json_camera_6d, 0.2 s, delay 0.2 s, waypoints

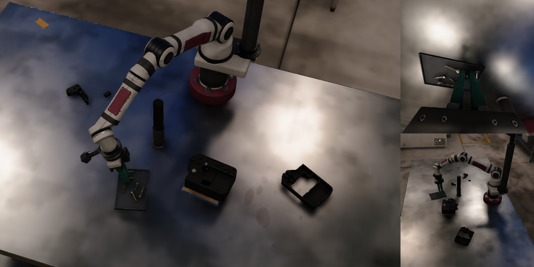R -234 137 1825, 19 57 80, -11 -80 60, 11. Camera 1568, 5 -60 -80
{"arm": {"position": [-0.234, 0.137, 1.825], "rotation": [-0.976, 0.198, 0.090, -0.106, -0.795, 0.597], "gripper": 0.011}}

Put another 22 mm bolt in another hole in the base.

{"arm": {"position": [-0.234, 0.134, 1.822], "rotation": [-0.976, 0.197, 0.090, -0.105, -0.795, 0.597], "gripper": 0.000}}
